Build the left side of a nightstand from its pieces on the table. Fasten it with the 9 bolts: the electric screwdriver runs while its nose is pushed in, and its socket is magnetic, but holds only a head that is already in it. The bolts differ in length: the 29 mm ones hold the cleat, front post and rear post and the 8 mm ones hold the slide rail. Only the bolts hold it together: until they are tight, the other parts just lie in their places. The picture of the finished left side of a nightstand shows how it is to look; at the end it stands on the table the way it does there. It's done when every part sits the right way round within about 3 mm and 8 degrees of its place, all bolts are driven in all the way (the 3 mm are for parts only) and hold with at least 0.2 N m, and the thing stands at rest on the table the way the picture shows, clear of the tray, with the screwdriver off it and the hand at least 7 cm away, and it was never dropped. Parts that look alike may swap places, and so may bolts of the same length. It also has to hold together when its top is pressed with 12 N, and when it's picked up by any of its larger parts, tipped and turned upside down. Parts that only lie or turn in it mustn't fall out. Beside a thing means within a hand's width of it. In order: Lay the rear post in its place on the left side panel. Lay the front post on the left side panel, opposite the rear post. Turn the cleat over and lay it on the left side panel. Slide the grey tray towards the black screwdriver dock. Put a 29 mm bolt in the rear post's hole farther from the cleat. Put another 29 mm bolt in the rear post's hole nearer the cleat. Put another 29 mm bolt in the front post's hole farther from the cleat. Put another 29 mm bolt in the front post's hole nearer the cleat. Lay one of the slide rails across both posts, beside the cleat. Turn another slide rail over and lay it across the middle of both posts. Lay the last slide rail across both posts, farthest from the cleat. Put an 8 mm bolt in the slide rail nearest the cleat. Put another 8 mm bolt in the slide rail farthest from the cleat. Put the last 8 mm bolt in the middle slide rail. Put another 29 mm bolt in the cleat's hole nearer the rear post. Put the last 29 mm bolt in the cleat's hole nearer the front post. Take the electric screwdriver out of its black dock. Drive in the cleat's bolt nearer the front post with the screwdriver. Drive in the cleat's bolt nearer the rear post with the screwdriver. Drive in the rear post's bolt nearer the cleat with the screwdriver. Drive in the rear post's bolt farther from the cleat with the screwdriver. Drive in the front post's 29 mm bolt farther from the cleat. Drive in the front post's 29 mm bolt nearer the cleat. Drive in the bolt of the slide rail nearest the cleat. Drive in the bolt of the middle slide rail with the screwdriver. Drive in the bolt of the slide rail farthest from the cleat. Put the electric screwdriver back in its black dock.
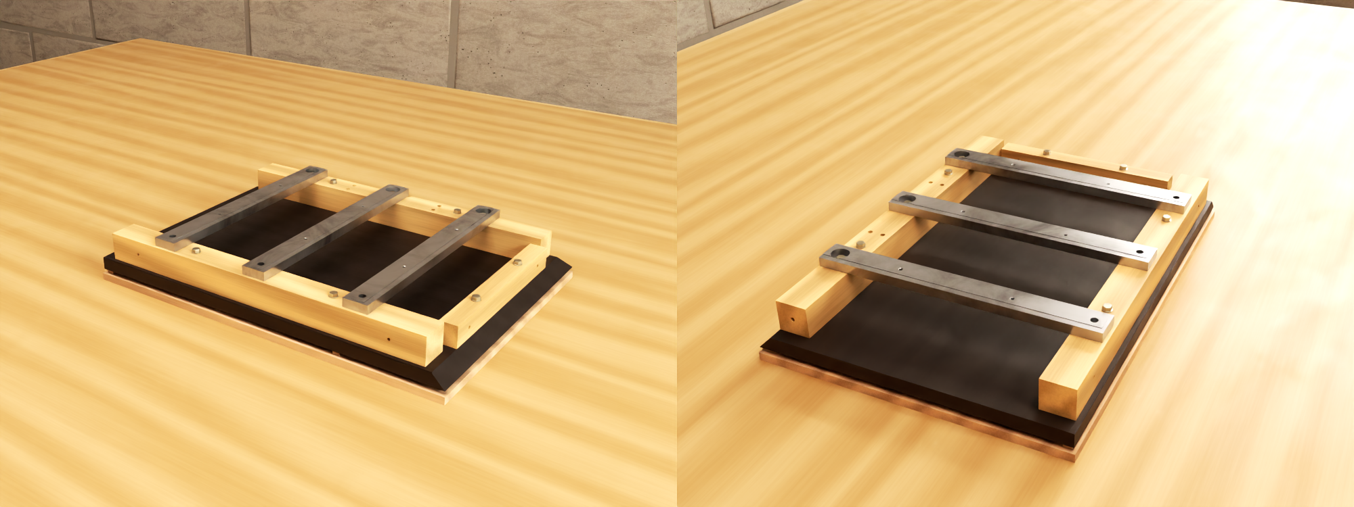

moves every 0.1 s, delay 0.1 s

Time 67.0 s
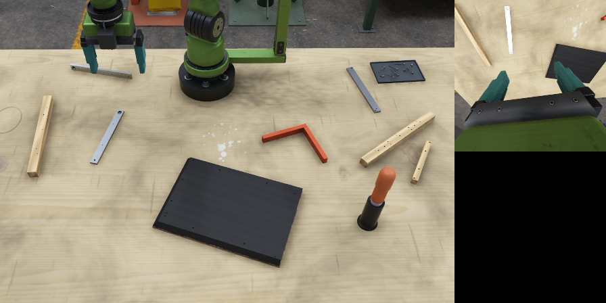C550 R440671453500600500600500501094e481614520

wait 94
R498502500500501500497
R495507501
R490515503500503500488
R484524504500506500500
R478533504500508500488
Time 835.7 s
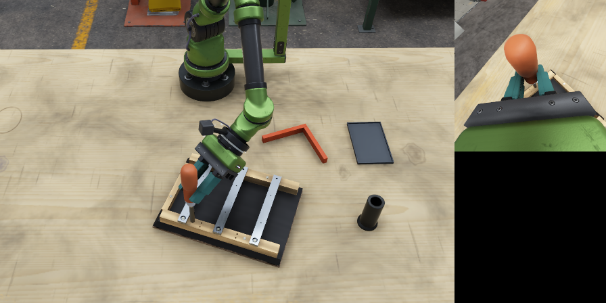C550 R479707394436558449438501578029e506628486

R499505501
R499506501
hold
hold
hold
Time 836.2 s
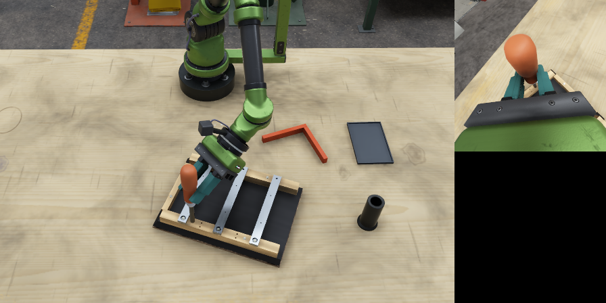C550 R479707394437558449438501578029e506628486

hold
hold
hold
R500506501
hold
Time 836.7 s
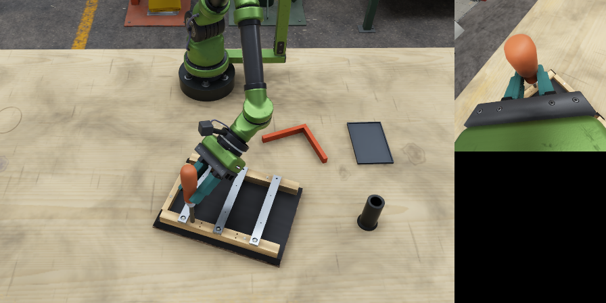C550 R479707394437558449438501578029e506628486

hold
R499505501
hold
hold
hold
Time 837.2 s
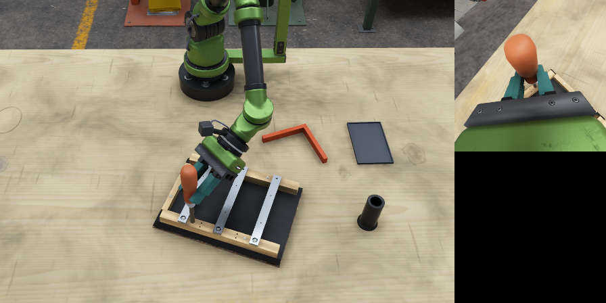C550 R479708394437558449438501578029e506628486

hold
R500506501
hold
hold
R499505501
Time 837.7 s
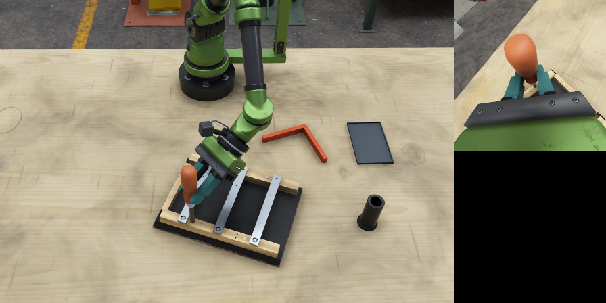C550 R479708394436558449438501578029e506628485

hold
hold
hold
R500505501
hold
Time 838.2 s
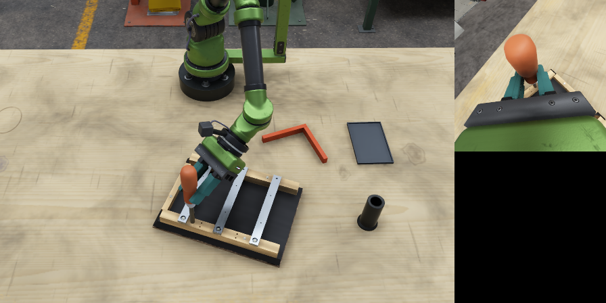C550 R479708394437558449438501578029e506628485

hold
hold
R499505501
hold
hold
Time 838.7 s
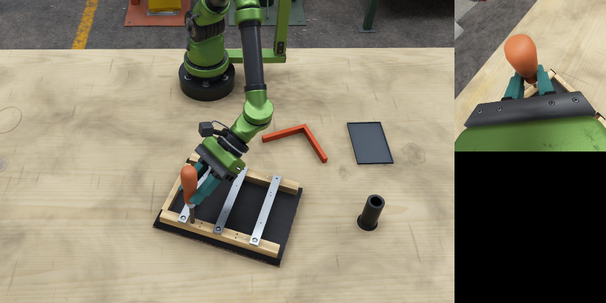C550 R479708394437558449438501578029e506628485

R500505501
hold
hold
R499505501
hold
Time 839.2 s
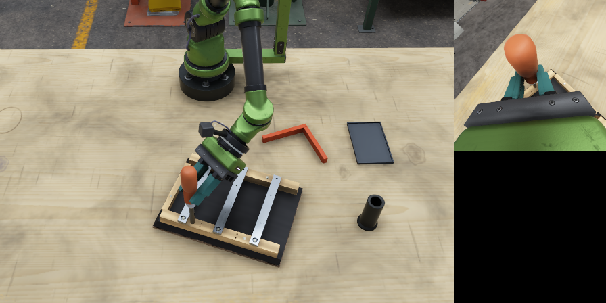C550 R479708394436558449438501578029e506628485

R499506501
hold
R500505501
hold
hold
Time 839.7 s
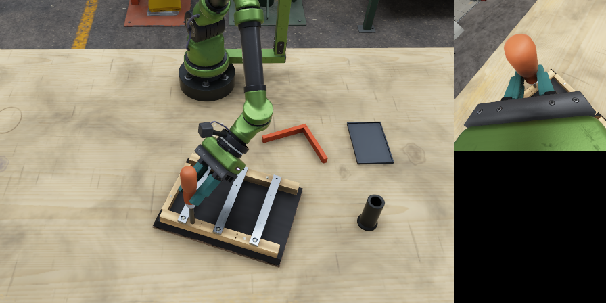C550 R479708394437558449438501578029e506629485

hold
hold
hold
hold
hold
